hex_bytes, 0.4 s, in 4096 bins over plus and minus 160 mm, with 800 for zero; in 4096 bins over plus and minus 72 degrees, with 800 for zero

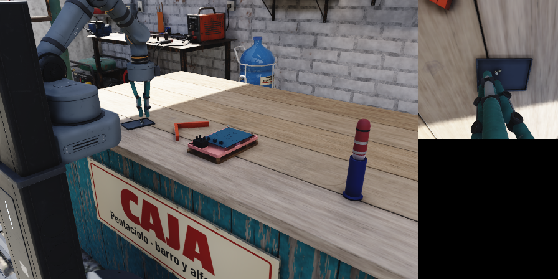R -262 440 1341, 0 100 0, -22 0 -98, 16. Base. Camera 1242, -1 38 92, 100 2 0

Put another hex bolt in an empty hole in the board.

78480577F800800800DFB800800800
